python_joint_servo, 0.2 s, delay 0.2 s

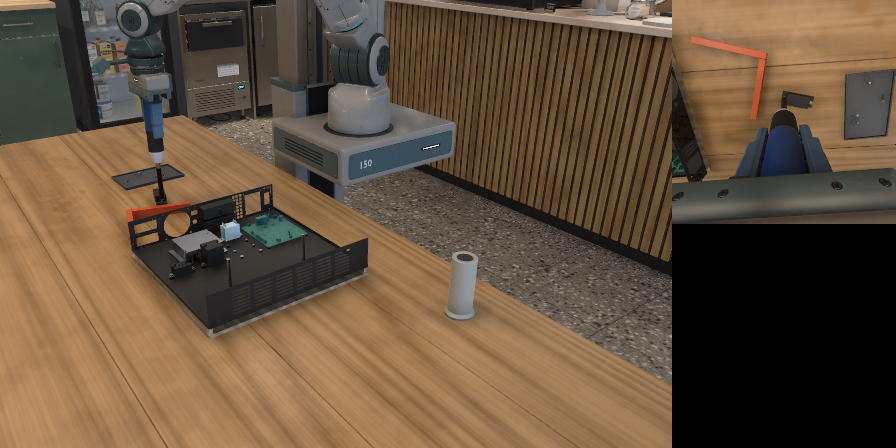R joints 65 35 -54 112 36 51 -48, -69 -445 931, -1 -1 -100, -100 -1 1, 32. Torso joints 500. Base. Camera 1146 -868 1304, -72 54 -43, 59 81 0
arm.servo_j([1.131, 0.614, -0.935, 1.950, 0.631, 0.898, -0.837])
arm.gripper.move(0.032)
torso.move(0.500)
base.move(0.000, 0.000, 0.000)

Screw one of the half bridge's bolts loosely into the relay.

arm.servo_j([1.160, 0.598, -0.899, 1.936, 0.598, 0.896, -0.953])
arm.gripper.move(0.000)
